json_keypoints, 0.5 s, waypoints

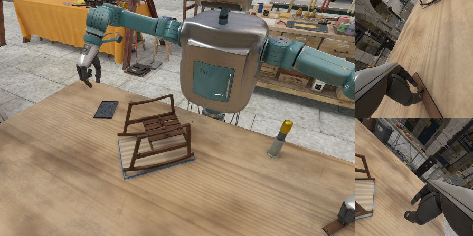R 540 -350 287, 0 0 -100, 100 0 0, 12, tips 15 28 124, 15 66 125, 7 43 74. L 498 598 31, 11 13 -99, -77 64 0, 11, tips 15 -28 125, 15 -65 126, 6 -43 74. Base. Camera 989 238 678, -68 -34 -65, -46 89 1
{"right": {"points": [540.0, -349.9, 407.3, 523.9, -349.8, 287.3, 555.5, -349.7, 287.2], "thumb": [15.4, 27.9, 124.3], "index": [15.3, 65.6, 125.3], "middle": [6.6, 43.3, 73.9]}, "left": {"points": [484.8, 581.9, 149.8, 485.7, 607.4, 31.5, 509.3, 588.0, 31.5], "thumb": [15.2, -28.5, 124.7], "index": [15.5, -64.8, 125.6], "middle": [6.2, -43.3, 74.4]}, "base": [0.0, 0.0, 0.000]}

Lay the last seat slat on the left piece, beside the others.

{"right": {"points": [539.9, -349.8, 407.3, 524.0, -349.8, 287.3, 555.5, -349.7, 287.2], "thumb": [15.3, 28.0, 124.3], "index": [14.8, 66.2, 125.5], "middle": [6.6, 44.0, 73.2]}, "left": {"points": [484.9, 581.9, 140.1, 485.8, 607.4, 21.8, 509.6, 587.8, 21.8], "thumb": [15.3, -28.1, 124.6], "index": [15.2, -64.5, 126.0], "middle": [6.2, -43.8, 74.3]}, "base": [0.0, 0.1, 0.000]}
